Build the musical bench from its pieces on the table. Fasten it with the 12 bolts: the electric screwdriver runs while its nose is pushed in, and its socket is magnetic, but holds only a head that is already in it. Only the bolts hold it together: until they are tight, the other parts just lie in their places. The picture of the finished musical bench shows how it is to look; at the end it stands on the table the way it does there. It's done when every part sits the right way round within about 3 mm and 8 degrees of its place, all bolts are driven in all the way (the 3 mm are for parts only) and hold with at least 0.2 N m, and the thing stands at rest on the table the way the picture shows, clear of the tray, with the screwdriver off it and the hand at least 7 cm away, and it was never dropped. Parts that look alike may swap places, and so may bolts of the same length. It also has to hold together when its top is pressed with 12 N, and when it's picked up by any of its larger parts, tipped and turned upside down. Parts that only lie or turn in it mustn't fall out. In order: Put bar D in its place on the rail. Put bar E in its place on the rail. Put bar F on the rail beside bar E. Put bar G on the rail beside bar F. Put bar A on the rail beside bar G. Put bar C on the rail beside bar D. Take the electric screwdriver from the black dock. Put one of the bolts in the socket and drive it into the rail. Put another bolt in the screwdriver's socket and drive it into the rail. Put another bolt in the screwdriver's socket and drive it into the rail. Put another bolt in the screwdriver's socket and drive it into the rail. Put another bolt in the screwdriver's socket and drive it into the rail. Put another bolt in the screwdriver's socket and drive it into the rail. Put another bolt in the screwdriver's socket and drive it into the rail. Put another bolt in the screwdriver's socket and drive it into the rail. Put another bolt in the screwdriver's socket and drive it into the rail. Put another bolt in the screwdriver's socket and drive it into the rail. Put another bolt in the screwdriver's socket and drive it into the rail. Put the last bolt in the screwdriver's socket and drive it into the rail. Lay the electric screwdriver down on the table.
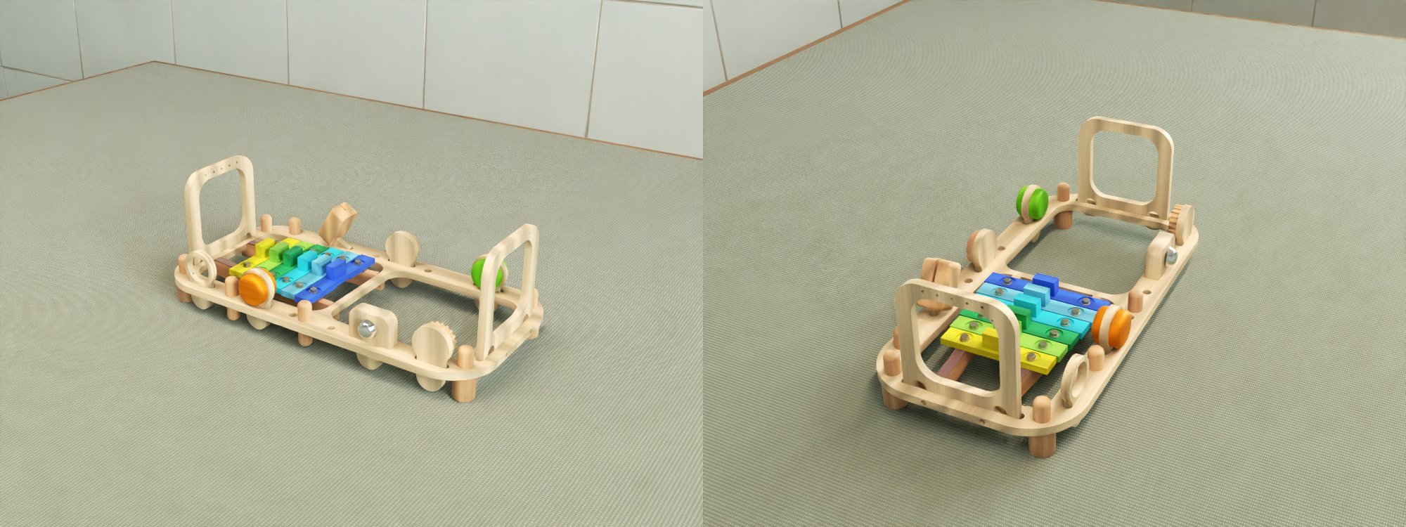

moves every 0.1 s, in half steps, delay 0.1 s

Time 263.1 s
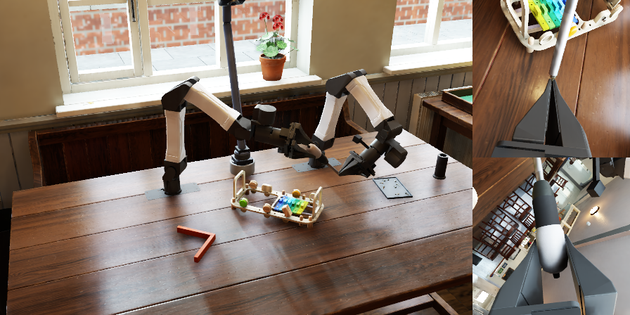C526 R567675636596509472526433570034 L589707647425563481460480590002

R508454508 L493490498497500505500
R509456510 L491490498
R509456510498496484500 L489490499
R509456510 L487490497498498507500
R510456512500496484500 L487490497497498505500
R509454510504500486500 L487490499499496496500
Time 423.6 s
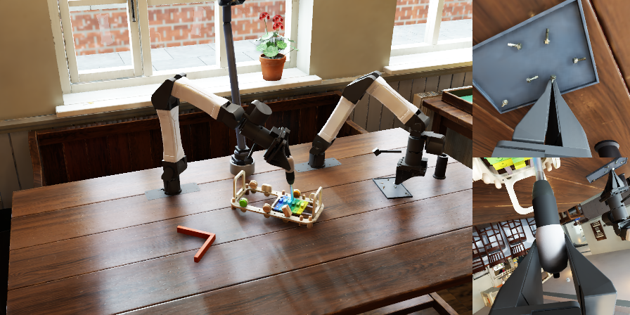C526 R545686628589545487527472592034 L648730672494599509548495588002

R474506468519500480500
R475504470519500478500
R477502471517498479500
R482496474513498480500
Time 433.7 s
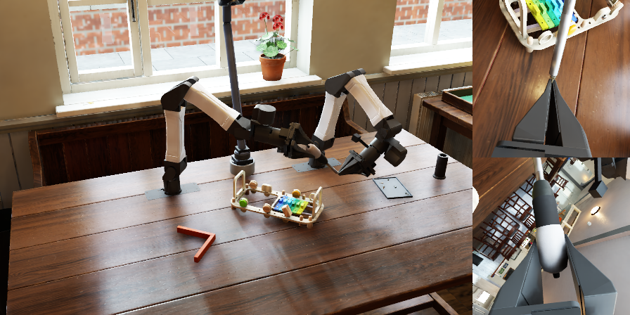C526 R567675636596509472526433569034 L589707648426565481461482590002

R507456504498498484500
R508458506 L491492498497500503500
R508458508
R508460508500496484500 L489492497497498505500
R508460508
L489492497
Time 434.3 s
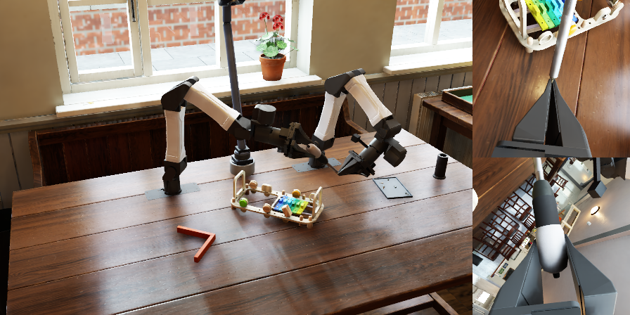C526 R567675637596509473526433569034 L588708648426565481461483590002

R507456509503500487500 L489492497497496497500
R507452509507504490500 L489492499498494484500
R507452510514510492500 L492490500495488474500
R509450510519514495500 L492490500491482469500
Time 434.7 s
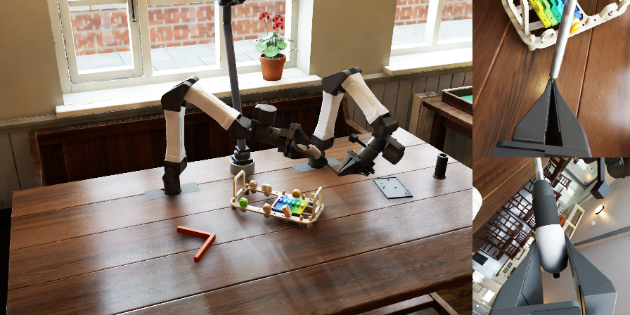C526 R567676637594513469531430565034 L588709648434572479457487589002

R511456509522518496500 L493492498487476475500
R513460509524518497500 L495492495481474483500
R513462511524518497500 L494492493476474490500
R515462510524518497500 L492492494476476490500
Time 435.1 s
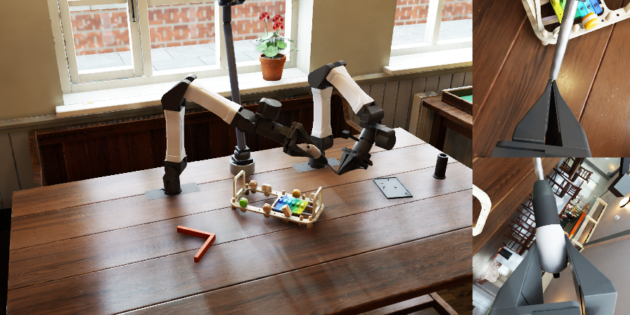C526 R567676636588525459544425550034 L588710648450579464444502583002

R517464510524518497500 L492492492475478490500
R519466509524518497500 L493492491475478490500
R520466511524518497500 L493492491473478491500
R520466513524520497500 L492490494473480491500
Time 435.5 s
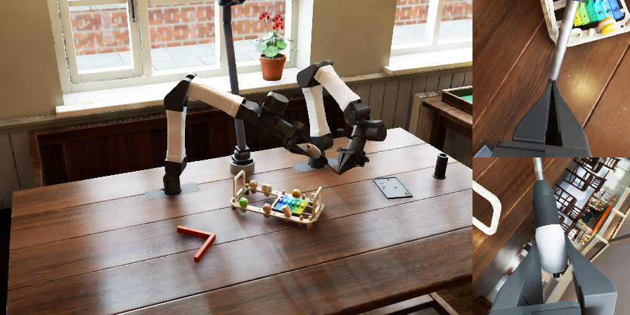C526 R567676636579537451556424533034 L589711647464578448433517572002

R516468512520514497500 L490486494478486494500
R513470509512508492500 L490482494485494498500
R514466506505502488500 L491482496
R515460502500500485500 L494488500495500504500
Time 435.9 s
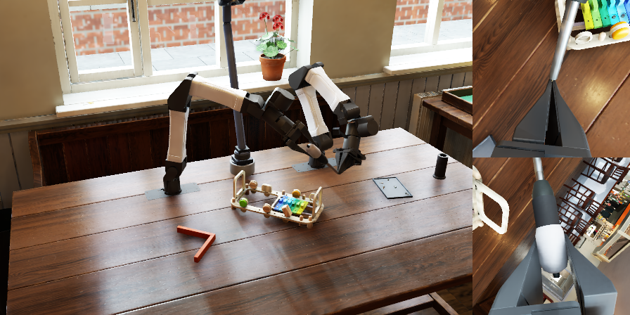C526 R567676635573544448561424522034 L589711647473576441429525565002

R516456500500502484500 L496496501499500502500
R516452498499502482500 L499506504501500502500
R515450496 L502510506
L502512506501500504500
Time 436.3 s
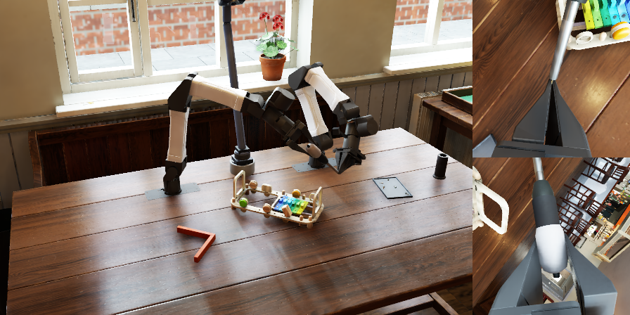C526 R567676635573544448561424522034 L590711647473576440428526565002

L504512507
hold
hold
hold
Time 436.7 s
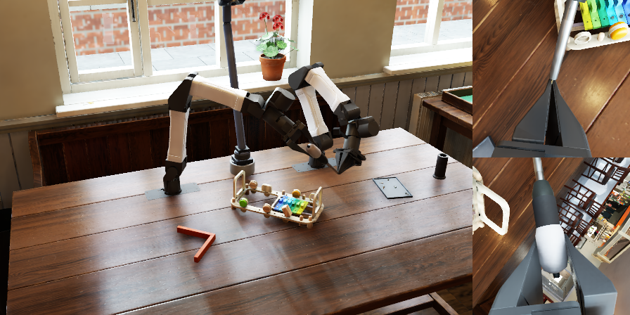C526 R567676636573544448561424522034 L589711648471575440428525565002

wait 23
L503508503
R514452498 L500502500501500498500
R515458500500502484500 L495492497499500498500
R515466502500500485500 L494484493498500499500
R514470504499496488500 L491480490496504501500
R511466503491490484500 L491478490500512506500
R509464504483482478500 L492478492506520513500
